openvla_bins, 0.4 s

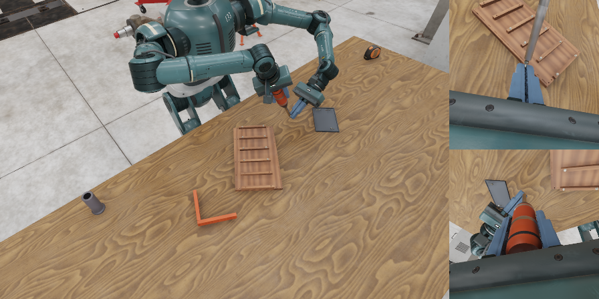R 187 -179 916, 42 33 84, -90 28 34, 36. L 263 -134 1052, -60 79 16, -62 -57 54, 2. Base. Camera 851, -7 -64 -76

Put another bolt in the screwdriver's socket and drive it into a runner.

128 128 128 128 128 128 0 127 126 124 128 128 128 0 128 128 128
